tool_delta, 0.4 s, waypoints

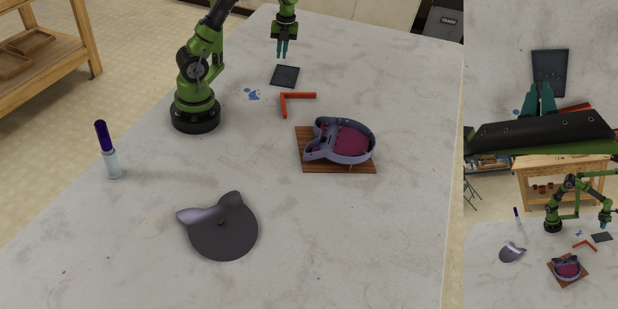R 199 720 1274, 0 100 0, 99 0 -14, 10. Camera 811, 1 70 71, 100 -1 0

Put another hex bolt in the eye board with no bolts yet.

R504499533501502501500
